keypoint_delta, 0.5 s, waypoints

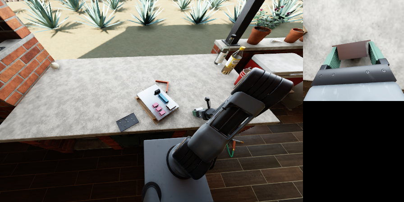R 373 690 393, -13 81 57, 97 0 23, 75. Base. Head -4 54. Camera 716, 0 81 59, 100 0 0

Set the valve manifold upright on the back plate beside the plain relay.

R500498500549501511452501488 B500500500 E499500
